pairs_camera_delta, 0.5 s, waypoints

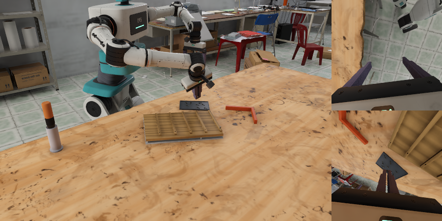R 150 -72 1244, 12 45 89, -87 48 -13, 6. L 181 -272 1671, 1 89 46, -84 -24 49, 116. Base. Camera 580, 0 -89 -45

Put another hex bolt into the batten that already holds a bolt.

R: position x=+20 y=+10 z=-37 rotation rx=-22.6 ry=-8.2 rz=-38.4 grip=-6 | L: position x=+0 y=+0 z=+0 | base forward=+0 left=+0 turn_left=+0.0
